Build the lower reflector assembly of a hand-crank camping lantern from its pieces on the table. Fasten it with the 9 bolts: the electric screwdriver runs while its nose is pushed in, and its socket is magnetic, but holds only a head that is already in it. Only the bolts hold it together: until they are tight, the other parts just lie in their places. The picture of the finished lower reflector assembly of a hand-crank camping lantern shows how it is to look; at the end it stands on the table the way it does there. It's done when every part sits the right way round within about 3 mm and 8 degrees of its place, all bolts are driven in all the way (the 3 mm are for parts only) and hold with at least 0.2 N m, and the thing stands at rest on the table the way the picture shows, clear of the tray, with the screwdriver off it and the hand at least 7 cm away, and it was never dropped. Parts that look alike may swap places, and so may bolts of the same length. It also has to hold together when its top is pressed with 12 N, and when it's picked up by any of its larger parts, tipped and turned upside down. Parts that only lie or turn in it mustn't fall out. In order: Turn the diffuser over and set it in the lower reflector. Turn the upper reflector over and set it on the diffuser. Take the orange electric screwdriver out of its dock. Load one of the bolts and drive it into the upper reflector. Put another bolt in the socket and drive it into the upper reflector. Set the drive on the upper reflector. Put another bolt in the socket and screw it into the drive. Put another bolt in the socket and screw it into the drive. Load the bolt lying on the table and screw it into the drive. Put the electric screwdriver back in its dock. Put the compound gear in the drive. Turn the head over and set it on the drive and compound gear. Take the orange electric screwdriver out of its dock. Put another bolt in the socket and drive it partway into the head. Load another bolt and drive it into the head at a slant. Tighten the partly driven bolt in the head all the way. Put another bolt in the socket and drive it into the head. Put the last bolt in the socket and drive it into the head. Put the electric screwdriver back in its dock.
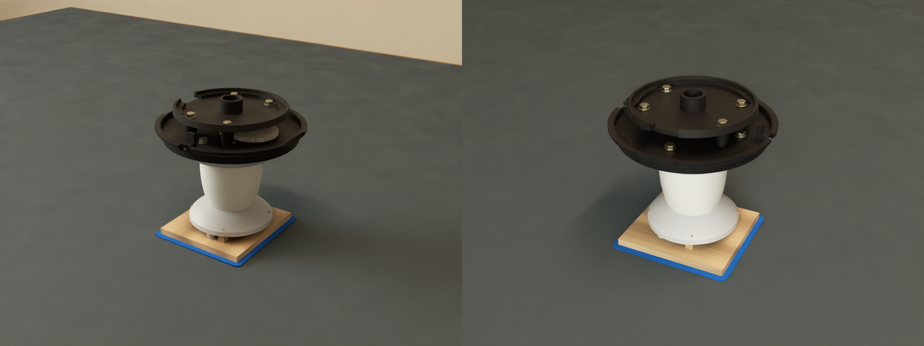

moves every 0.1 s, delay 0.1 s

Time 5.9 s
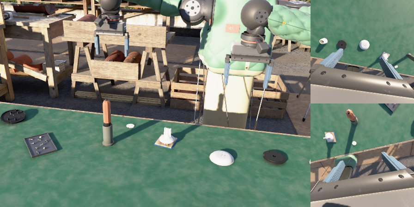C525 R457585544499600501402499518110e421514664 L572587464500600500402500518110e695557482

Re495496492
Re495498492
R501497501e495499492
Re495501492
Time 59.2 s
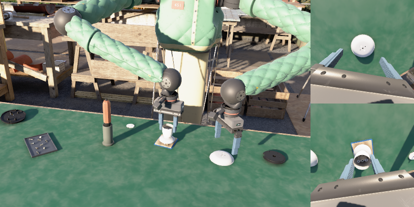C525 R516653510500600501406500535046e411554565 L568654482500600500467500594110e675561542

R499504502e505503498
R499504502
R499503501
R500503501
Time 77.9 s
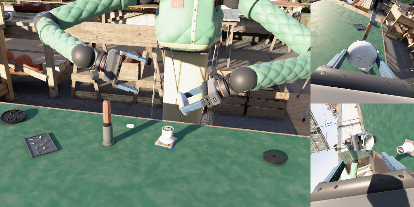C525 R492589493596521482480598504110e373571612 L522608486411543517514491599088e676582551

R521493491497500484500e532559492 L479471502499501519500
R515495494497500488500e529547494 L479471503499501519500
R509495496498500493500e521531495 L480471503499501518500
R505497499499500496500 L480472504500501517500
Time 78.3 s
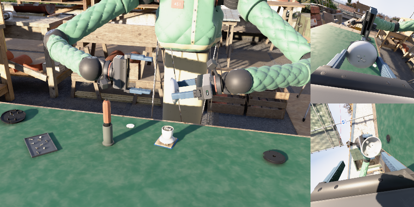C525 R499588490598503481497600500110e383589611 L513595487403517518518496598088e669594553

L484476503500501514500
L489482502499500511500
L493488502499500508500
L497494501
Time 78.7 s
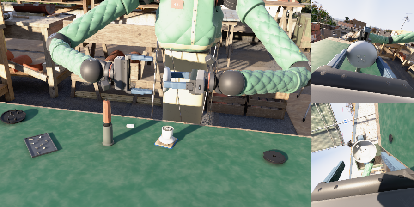C525 R499588490598501481499600500110e384591610 L508587487402501519519500598088e662603555

hold
hold
hold
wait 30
R503498501
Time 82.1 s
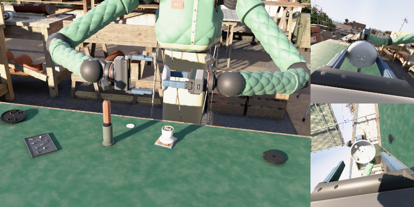C525 R499588490598501481499600500110e384591610 L507587487402500519519500598088e662604555

R507498500500501500500e510508495
R512499499500502500500e515514494
R518500497500502500500
R520500496500502500500
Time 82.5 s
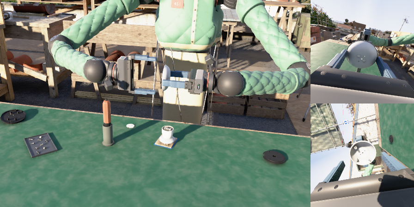C525 R504588489598501479499600500110e387594609 L507587487402500519519500598088e662603556

R520500496
R516500497
R511499499
R506498500 L500498502
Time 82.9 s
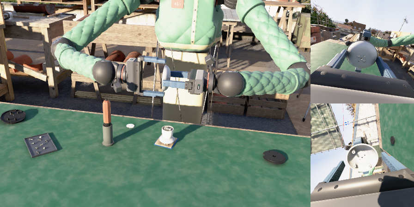C525 R511588487598501478499600500110e390596606 L507587487402500519519500598088e661603555

hold
hold
R500498501500501500460
R500498501500501500460
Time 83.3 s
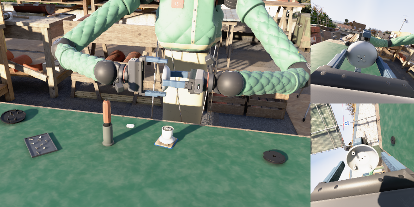C525 R511588486597501478499600500110e391596606 L507587487402500519519500598088e662603556

R500499502500500500460
R500499502500499500460
R501498501500500500490
R501498501500500500490
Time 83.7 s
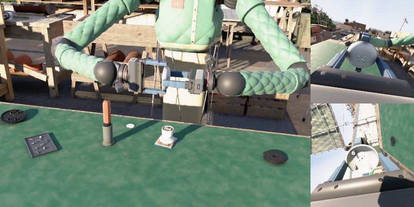C525 R512588487597501478499600500091e391596606 L507587487402500519519500598088e662603556

R500498501500500500490
hold
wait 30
L500499501500500500522
hold
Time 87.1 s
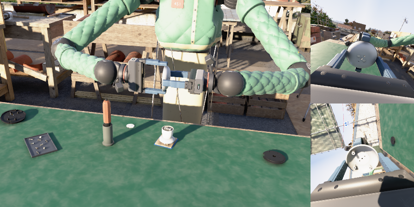C525 R511588486597501477499600500091e391596606 L507587487402500519519500598091e662603556

hold
hold
L502498501
L505498501
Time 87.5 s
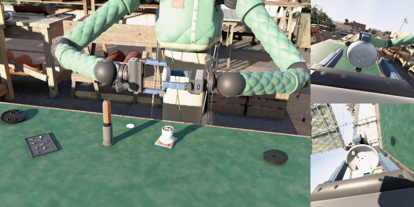C525 R511588486597501478499600500091e391596606 L508587487402500519519500598110e662603556

R500499502 L510498500e502499499
R499499502499500500500 L518498498
R498500503498500501500 L524498497501500498500
R498501505496499504500 L525499499504500495500
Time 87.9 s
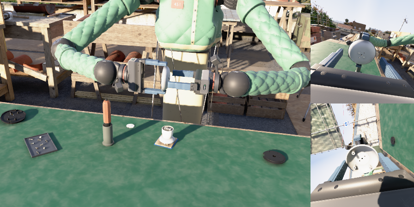C525 R511589487597501478498600499091e390596606 L515587486402501519519499598110e667602557

R497503508494499506500 L525500500506499493500e518481499
R498506510492499509500 L523502502507499490500
R499508511490499511500 L520502503508499487500
R499509511488498512500 L520502504510498485500
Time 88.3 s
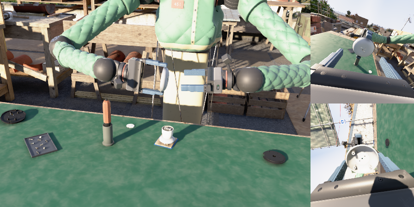C525 R510591490597511478486598487091e387593608 L524588486403514518516486598110e677591557

R499510511487498512500 L520502504510497485500
R499509511488497512500 L520503503509497486500
R499509512488497512500e495487496 L520503504509497486500e512471494
R499510512488496512500 L520503504509497486500
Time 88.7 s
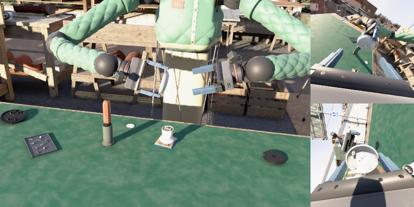C525 R510597495594525478469590468091e383587609 L533591487407532517506469595110e686577556

R499509512489496513500 L520502503509496486500
R499509512489495513500 L520502504509495485500
R499509512489495512500 L520502505509494485500
R500509512489494512500 L520502504508494486500
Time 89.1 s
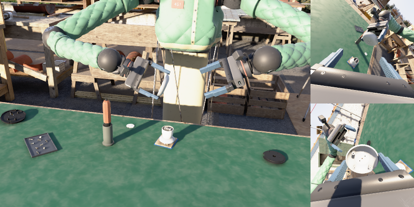C525 R510601499590539480456576452091e380582608 L542593488414549515491457590110e693565557

R500509511489494512500 L520502504508494486500e504478496
R500509510489493512500 L520502504508493486500
R499510511489493512500 L520502504507493486500
R498509512490492512500 L521502504507492486500
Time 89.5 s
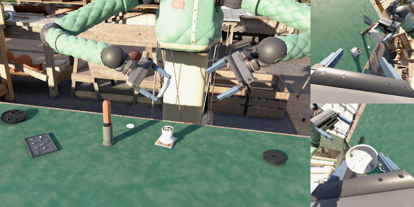C525 R510606503583552481450557435091e378578608 L552595488425565513472450582110e697555558

R499509513490492512500 L520501504506492486500
R499509513490491512500e501490493 L521501504506491486500
R498509512491491512500 L520501504506491486500
R498508512492491512500 L519501504505491486500
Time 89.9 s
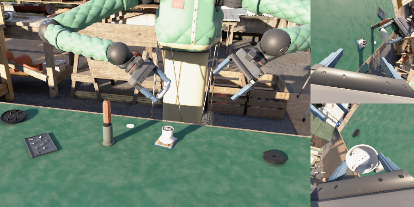C525 R509610508575563483450538422091e377573606 L561597489438578511451451572110e700548559

R499510512491490511500 L520501504505490486500
R499508512492490511500 L520501504505490486500
R499508513492490512500 L521501504504490486500
R498508513492489512500 L521502504503489487500e498489496
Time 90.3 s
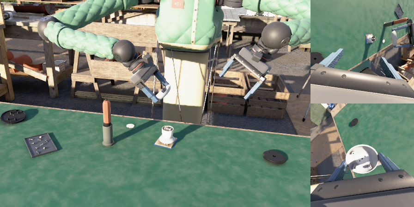C525 R509615513565574485458519411091e378570604 L571598490454589508431459560110e701543560

R498509512493489511500 L520502503503489487500
R498508512493488511500e505493490 L520501504502489486500
R497508512494488511500 L520500504502489487500
R497508512494488511500 L521500504501488487500
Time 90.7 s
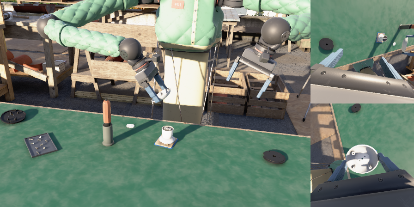C525 R508619517555583487473503404091e378567601 L581599491471596504415473545110e703538560

R498509512495488511500 L521501504501488487500
R499507512495487511500 L521499503500488487500
R499508512495487511500 L520500503500488488500
R498509512496487510500 L518500503500489489500
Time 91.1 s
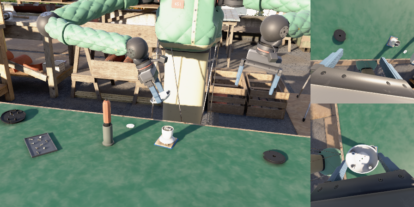C525 R508623522542590490492493401091e380564598 L591601492489599501405490528110e703535561

R497508512497487510500 L515499503499492491500
R497507512497486511500 L510498503499494493500
R498508512497486511500 L506498503500496496500
R498508512498486510500
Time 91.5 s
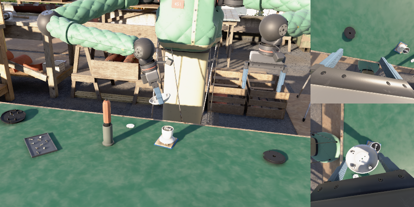C525 R507627527529595493514489402091e383562594 L597601492499600500402500518110e704534561

R497508512498486510500e510493486 L500499501500500499500
R497508511499486510500
R497508511499486510500
R498508512500485510500 L499498502
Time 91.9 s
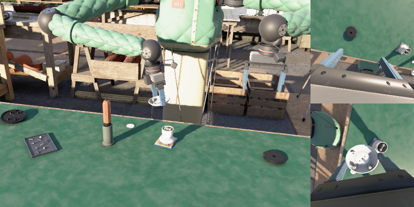C525 R506631531516599496537491407091e386559588 L597601492500600500402500518110e703534561

R498507512500486509500
R498506511500487508500
R498505510501489507500
R499502507501493505500
